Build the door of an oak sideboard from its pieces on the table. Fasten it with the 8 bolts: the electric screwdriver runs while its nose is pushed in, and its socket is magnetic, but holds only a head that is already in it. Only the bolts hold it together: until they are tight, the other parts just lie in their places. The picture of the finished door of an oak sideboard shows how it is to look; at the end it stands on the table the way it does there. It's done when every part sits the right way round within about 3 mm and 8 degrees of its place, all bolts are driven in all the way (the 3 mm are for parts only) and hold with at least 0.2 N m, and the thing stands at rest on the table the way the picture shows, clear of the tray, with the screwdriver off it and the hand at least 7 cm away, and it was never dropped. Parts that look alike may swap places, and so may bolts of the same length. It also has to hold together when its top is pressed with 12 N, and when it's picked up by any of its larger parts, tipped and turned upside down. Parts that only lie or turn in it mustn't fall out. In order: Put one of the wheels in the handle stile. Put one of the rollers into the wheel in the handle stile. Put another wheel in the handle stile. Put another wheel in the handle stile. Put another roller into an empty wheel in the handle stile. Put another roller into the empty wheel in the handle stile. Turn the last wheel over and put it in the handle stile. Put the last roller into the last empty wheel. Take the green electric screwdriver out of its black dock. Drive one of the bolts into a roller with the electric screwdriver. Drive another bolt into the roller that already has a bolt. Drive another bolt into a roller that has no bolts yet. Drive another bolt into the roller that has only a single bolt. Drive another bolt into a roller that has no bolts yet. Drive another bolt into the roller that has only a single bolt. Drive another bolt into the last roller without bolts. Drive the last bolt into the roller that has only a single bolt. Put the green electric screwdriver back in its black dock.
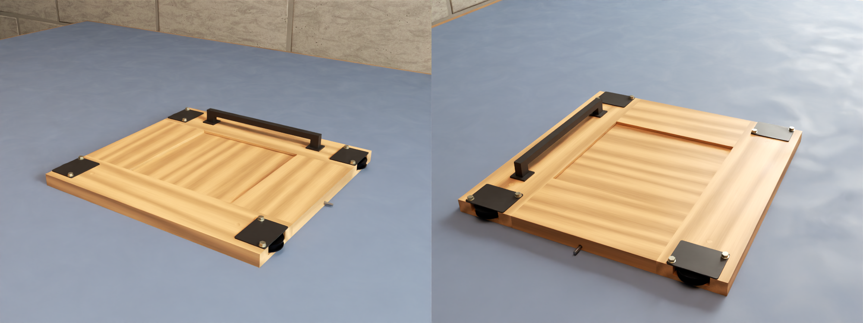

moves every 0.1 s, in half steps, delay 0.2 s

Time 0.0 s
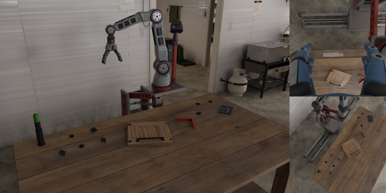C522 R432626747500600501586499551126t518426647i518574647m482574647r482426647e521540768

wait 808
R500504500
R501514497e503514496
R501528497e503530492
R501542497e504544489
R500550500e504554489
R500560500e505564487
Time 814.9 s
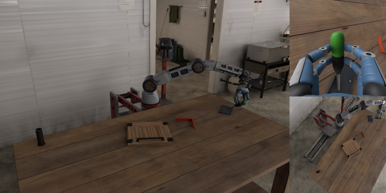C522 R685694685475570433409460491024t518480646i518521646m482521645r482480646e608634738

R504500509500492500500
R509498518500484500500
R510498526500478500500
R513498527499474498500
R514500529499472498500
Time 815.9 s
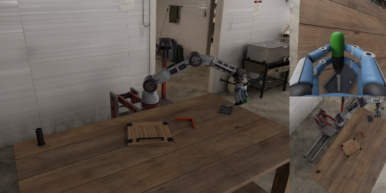C522 R691695695499570429417460461024t518480646i518521646m482521645r482480646e602622745

R509498529500472500500
R508498530500472500500
R506498531499472498500
R503498530499472498500
R497498526500480500500
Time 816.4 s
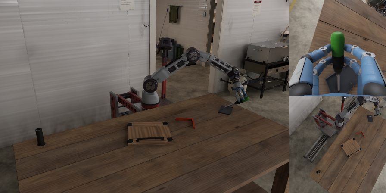C522 R694695703518570431430460441024t518480646i518521646m482521645r482480646e596614748

R492498520502488499500
R488498508502498499500
R487500500500506500500
hold
hold
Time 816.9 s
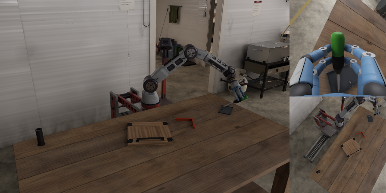C522 R693694707526571434437461433024t518480646i518521646m482521645r482480646e592608749

hold
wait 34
R499498503
R498498505500496500500
R497500508500494500500
R495500509500494500500
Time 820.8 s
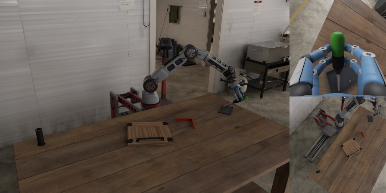C522 R692695708525570434436460434024t518480646i518521646m482521645r482480646e592608750

R496500511500494500500
R499500507501496502500
R503506501503500505500
R505514493505504511500
R508518489507504514500
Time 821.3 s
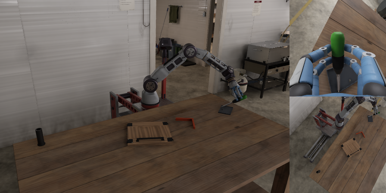C522 R692695710528571435440460431024t518480646i518521646m482521645r482480646e590606750

R509522491508506516500
R509522491508506516500
R507522492508504516500
R506518495507502514500
R502510499503502510500
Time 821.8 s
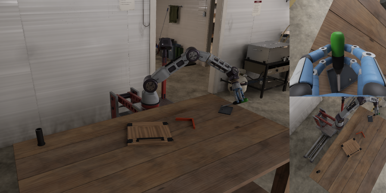C522 R693699708517577438442457431024t519480646i518521646m482521645r482480646e596614748

R498502501
R498498501500500500500
hold
hold
hold
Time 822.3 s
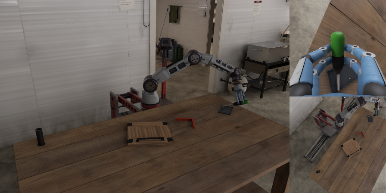C522 R695702707509580441445455430024t519480646i518521646m482521645r482480646e600619747

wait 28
R497500504
R498498505
R499498507
hold
Ri500458475
hold
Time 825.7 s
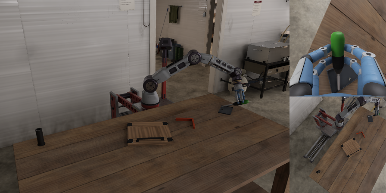C522 R695702707510580441445455430024t519480646i518521646m482521645r482480646e600618747

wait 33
Rm500460477
hold
hold
hold
R500496500
R502492499
R505486497
R506482495
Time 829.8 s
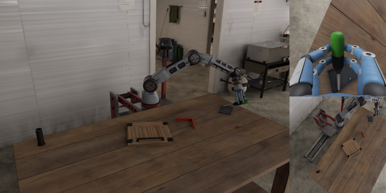C522 R695701707510580441445455430024t519480646i518521646m482521645r482480646e600618747

R502480486502500504500
R493482472503502505500
R478488453505502511500
R463494436508504516500
R451502421509504520500
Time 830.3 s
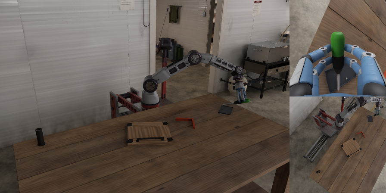C522 R695698704507581442445454430024t519480646i518521646m482521645r482480646e600619745

R443506414512504521500
R435506411514504520500
R433506415514504520500
R429506421517504521500
R425506427518504520500
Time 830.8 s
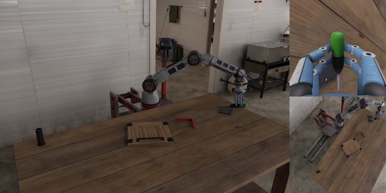C522 R680698683491586450451453427024t519480646i518521646m482521645r482480646e597617733

R422504429519504517500
R418504431521502516500
R415504434523502516500
R414504437525504515500
R414506441528504511500
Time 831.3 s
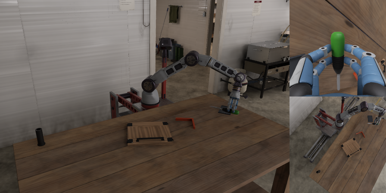C522 R659701664475591467456459420024t519480646i518521646m482521645r482480646e591614718

R414504446529502510500
R411500449528502509500
R409500453529502506500
R406498456530502503500
R405498459531502501500
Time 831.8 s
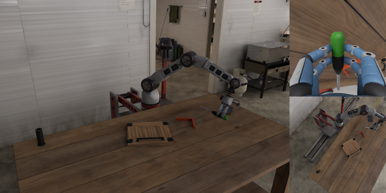C522 R637702651466593489458474413024t519480646i518521646m482521645r482480646e581612704

R402498462532502498500
R402498467533502495500
R400494472533502491500
R401492474533502486500
R401490479534502484500
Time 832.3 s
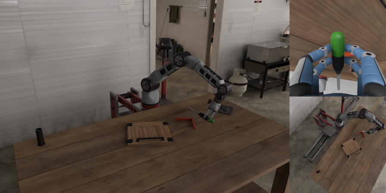C522 R608702640467592520456504410024t519480646i518521646m482521645r482480646e568609691

R402488480533502480500
R403484482531504476500
R404484484530506470500
R404486484529506464500
R400482486528506460500
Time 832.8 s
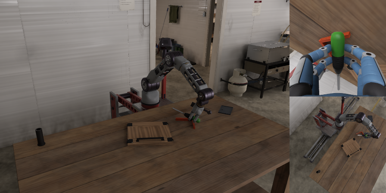C522 R582699636484586548458538418024t519480646i518521646m482521645r482480646e550606681

R398478491523508456500
R397474494516510450500
R399474493511512448500
R404472493507512446500
R406460494501514446500
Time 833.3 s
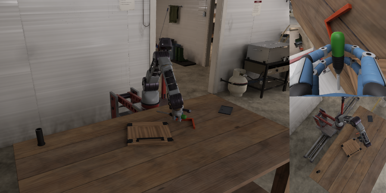C522 R556694634521572566475569432024t519481646i518521646m482521645r482480646e526604675

R406448494495516447500
R407442496488518448500
R409444499485520450500
R410448501479522452500
R411456498477522456500
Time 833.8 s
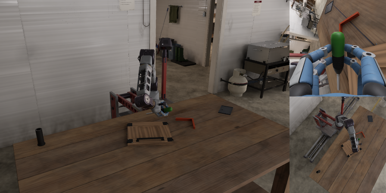C522 R534683633559554560501574433024t518481646i518521646m482521645r482480646e502600677

R411462500473522457500
R413470504470524461500
R412474506468528465500
R412482506464528466500
R413488508461528470500
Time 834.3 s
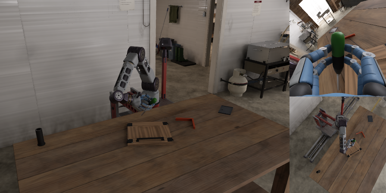C522 R508670632590531531513550414024t518481646i518521646m482521645r482480646e483598685

R416496509463530473500
R421504511464528480500
R429512514468526484500
R440518513472522489500
R452522512478518491500
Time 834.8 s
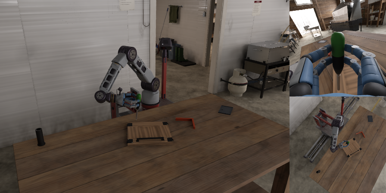C522 R488667634599512500498518402024t518481646i518521646m482521645r482480646e467599693

R474526506488510494500r500540476
R491526504
R500514500
R500504500500500500500
hold
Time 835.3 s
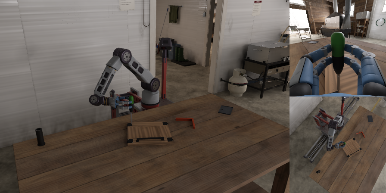C522 R476673636599501483483499401024t518481646i518521646m482521645r482480646e458603694

hold
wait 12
Ri499458475m499460477
Ri499458475m499460477
Ri499458475m499460477
Ri499458475m499460477
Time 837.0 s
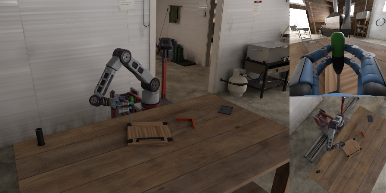C522 R476673636599501483483499401024t518481646i518521646m482521645r482480646e458604694

Ri499458475m499460477
Ri499458475m499460477r499540477
Ri499458475m499460477r499540477
Ri499458475m499460477
Ri499458475m499460477
Ri499458475m499460477
Ri499458475m499460477
Ri499458475m499460477
Ri499458475m499460477
Ri499458475m499460477
Ri499458475m499460477
Ri499458475m499460477
Ri499458475m499460477
Ri499458475m499460477r499540477
Ri499458475m499460477r499540477
Ri499458475m499460477r499540477
Ri499458475m499460477r499540477
Ri499458475m499460477r499540477
Ri499458475m499460477r499540477
R500502500i499458475m499460477r499540477
R502506499i499458475m499460477r499540477
R503506501i499458475m499460477r499540477
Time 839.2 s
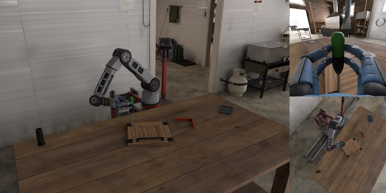C522 R476673636599501483483499401024t518481646i518521646m482521645r482480646e458604694

R501504502i499458475m499460477r499540477
R498504501i499458475m499460477r499540477
Ri499458475m499460477r499540477
R500502500i499458475m499460477r499540477
R500502500i499458475m499460477r499540477
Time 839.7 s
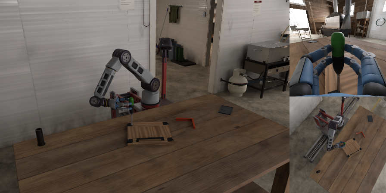C522 R476675636599501483483499401024t518481646i518521646m482521645r482480646e458604694

R500504500t500529485i499458475m499460477r499540477
Ri499458475m499460477r499540477
R500502500i499458475m499460477r499540477
R500502500i499458475m499460477r499540477
R502504499i499458475m499460477r499540477
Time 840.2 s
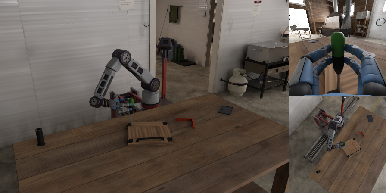C522 R476676636599501483483499401024t518480646i518521646m482521645r482480646e457605693

Ri499458475m499460477r499540477
R500500500i499458475m499460477r499540477
Ri499458475m499460477r499540477
Ri499458475m499460477r499540477
Ri499458475m499460477r499540477
Ri499458475m499460477r499540477
Ri499458475m499460477r499540477
Ri499458475m499460477r499540477
Ri499458475m499460477r499540477
Ri499458475m499460477r499540477
Ri499458475m499460477r499540477
Ri499458475m499460477r499540477
Ri499458475m499460477r499540477
Ri499458475m499460477r499540477
Ri499458475m499460477r499540477
Ri499458475m499460477r499540477
Ri499458475m499460477r499540477
Ri499458475m499460477r499540477
Ri499458475m499460477r499540477
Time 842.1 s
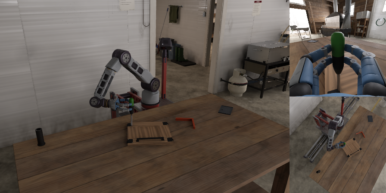C522 R476676636599501483483499401024t519480646i518521646m482521645r482480646e457605693

Ri499458475m499460477r499540477
Ri499458475m499460477r499540477
Ri499458475m499460477r499540477
Ri499458475m499460477r499540477
Ri499458475m499460477r499540477
Ri499458475m499460477r499540477
Ri499458475m499460477r499540477
Ri499458475m499460477r499540477
Ri499458475m499460477r499540477
Ri499458475m499460477r499540477
Ri499458475m499460477r499540477
Ri499458475m499460477r499540477
Ri499458475m499460477r499540477
Ri499458475m499460477r499540477
Ri499458475m499460477r499540477
Ri499458475m499460477r499540477
R500504500i499458475m499460477r499540477
R500508500i499458475m499460477r499540477
Ri499458475m499460477r499540477
Ri499458475m499460477r499540477
Ri499458475m499460477r499540477
Ri499458475m499460477r499540477
